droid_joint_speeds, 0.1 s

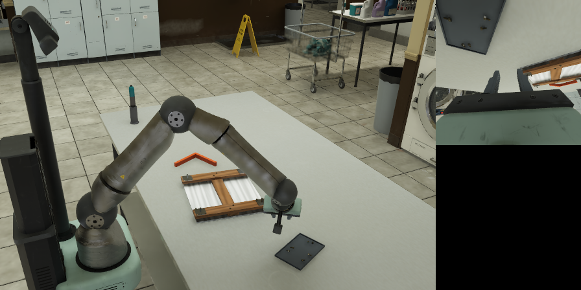R joints 15 35 -13 99 56 57 62, 599 -112 94, 34 50 -79, -83 56 0, 38. Torso joints 405. Base. Camera -37 -1059 919, 35 82 -45, 92 -39 0

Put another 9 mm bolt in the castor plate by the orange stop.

[0.48, 0.46, 0.21, -0.54, 0.59, 0.28, -0.22, 0.66, 0.000, 0.000, 0.000, 0.00]
